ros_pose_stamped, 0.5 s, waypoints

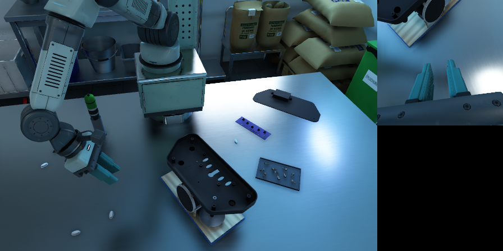R 447 -223 945, 12 52 -84, 98 -18 3, 27. Camera 883 -114 1517, -70 16 -69, 20 98 2
pose: {position: {x: 0.4475, y: -0.2226, z: 0.9451}, orientation: {x: -0.735, y: -0.618, z: -0.222, w: 0.169}}
gripper: {position: 0.0265}

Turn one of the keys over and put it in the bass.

pose: {position: {x: 0.4546, y: -0.2326, z: 0.8898}, orientation: {x: -0.854, y: -0.363, z: -0.350, w: 0.130}}
gripper: {position: 0.0295}
